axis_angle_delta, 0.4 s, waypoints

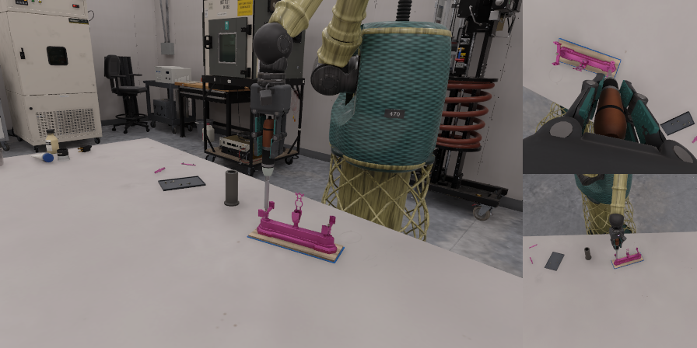R 604 -325 231, 0 0 -100, -23 -97 0, 28. Camera 1378 -160 429, -92 -22 -32, -24 97 3

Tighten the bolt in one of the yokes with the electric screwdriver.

position: 0.0 0.0 -0.2; gripper: 0.0
